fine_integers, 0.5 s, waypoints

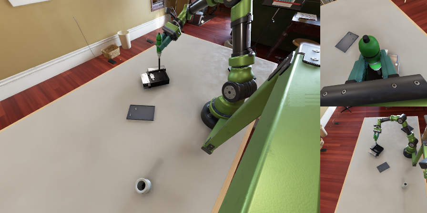R 453 -53 225, 21 80 -57, 97 -25 1, 31. Camera 28 444 537, 38 -45 -81, -76 -65 0
45274,-5296,22490,-18735,-14527,-9915,3083

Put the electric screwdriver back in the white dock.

33921,10878,24871,-16387,-16348,-8753,0
